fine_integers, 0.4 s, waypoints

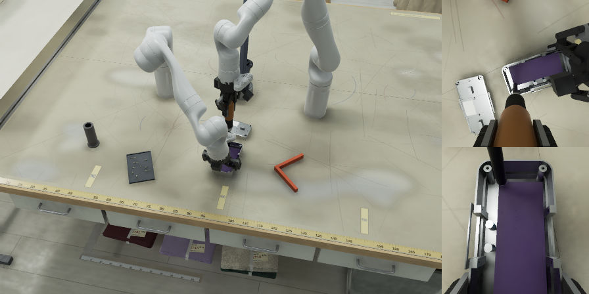R 467 15 31, -37 5 -93, 12 99 0, 79. L 357 13 220, 0 0 -100, 91 -42 0, 36. Camera 1592 259 1328, -68 -15 -72, -21 98 -1
46737,1535,3093,-1671,-27516,-326,7922,35677,1329,21958,-26455,-16900,-43,3604

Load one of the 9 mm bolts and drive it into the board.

46633,1428,2299,-1700,-27518,-316,7001,35883,1281,21985,-26459,-16916,-39,49
